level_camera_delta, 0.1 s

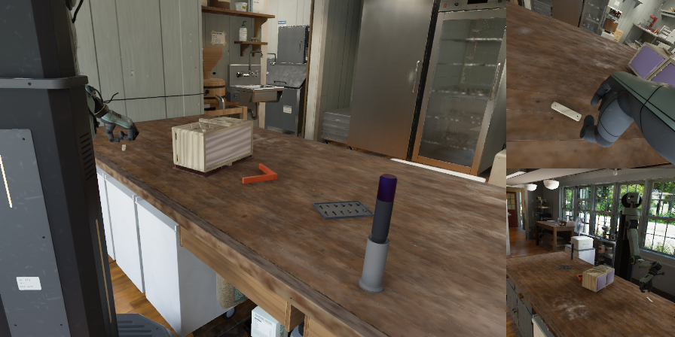R -563 383 1449, -8 97 24, 94 -1 35, 14, tips 22 33 129, 23 80 131, 8 52 89, -13 48 80. Base. Camera 425, 1 32 95, 100 -2 0

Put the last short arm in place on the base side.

R497505506500501500499t500501500i499500500m500500500r500500500 B500500500
